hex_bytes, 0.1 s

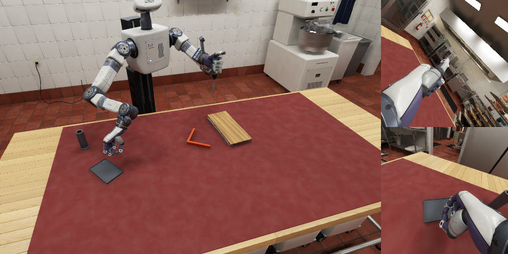R -363 764 807, 16 89 -42, -93 -1 -37, 0, tips 18 41 105, 19 54 107, 6 45 63, -10 43 56, -22 42 51. L 113 429 1097, -21 -4 -98, -98 5 21, 0, tips 66 -95 79, 22 -45 77, 5 -42 76, -11 -40 75, -29 -46 77. Base. Camera 833, 0 59 81, 100 0 0

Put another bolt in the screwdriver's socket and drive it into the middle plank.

7F27897DF83B83279EFFF80080080080080080080080080080080080080080080087883A814800800800FFF800800800800800800800800800800800800800800800800800800
